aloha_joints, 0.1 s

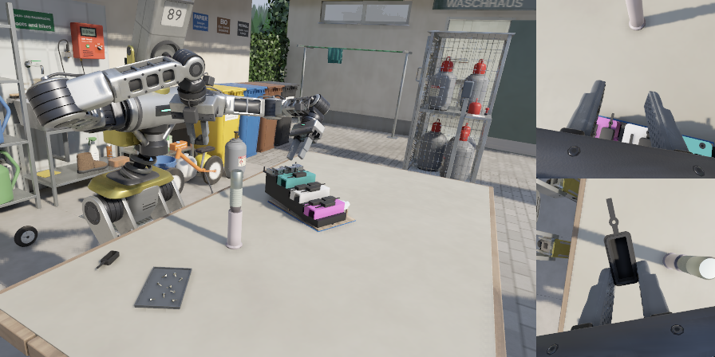R joints 108 49 -80 117 -54 87 -41, 323 -105 298, -14 35 -93, 91 41 2, 25. L joints 80 58 -70 91 -57 77 -87, 475 191 223, 0 -70 -72, -89 33 -33, 43. Torso joints 347. Base. Camera 963 -850 526, -46 83 -32, 86 51 7
[1.398, 1.013, -1.225, 1.581, -1.002, 1.349, -1.515, 0.39, 1.889, 0.858, -1.401, 2.040, -0.950, 1.523, -0.713, 0.22, 0.347, 0.000, 0.000, 0.000]

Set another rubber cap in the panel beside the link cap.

[1.295, 1.020, -1.136, 1.645, -0.829, 1.204, -1.559, 0.39, 1.896, 0.877, -1.411, 2.036, -0.943, 1.453, -0.499, 0.00, 0.347, 0.000, 0.000, 0.000]
